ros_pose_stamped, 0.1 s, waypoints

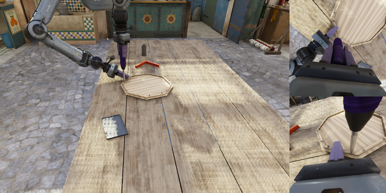R 315 17 37, 38 81 -44, 91 -42 0, 0. L 344 -12 205, 0 0 -100, 96 27 0, 34. Base. Camera 1377 -333 595, -77 35 -54, 41 91 1
right_pose: {position: {x: 0.3148, y: 0.0168, z: 0.0366}, orientation: {x: -0.715, y: -0.456, z: -0.448, w: 0.283}}
right_gripper: {position: 0.0000}
left_pose: {position: {x: 0.3439, y: -0.0119, z: 0.2046}, orientation: {x: -0.603, y: -0.798, z: 0.001, w: 0.001}}
left_gripper: {position: 0.0340}
base: {forward: 0.0000, left: 0.0000, turn_left: 0.000}

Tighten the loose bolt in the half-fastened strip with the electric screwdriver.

right_pose: {position: {x: 0.3136, y: 0.0153, z: 0.0318}, orientation: {x: -0.723, y: -0.454, z: -0.441, w: 0.275}}
left_pose: {position: {x: 0.3545, y: 0.0048, z: 0.2517}, orientation: {x: -0.603, y: -0.798, z: 0.002, w: 0.002}}
left_gripper: {position: 0.0013}
base: {forward: 0.0000, left: 0.0001, turn_left: 0.000}
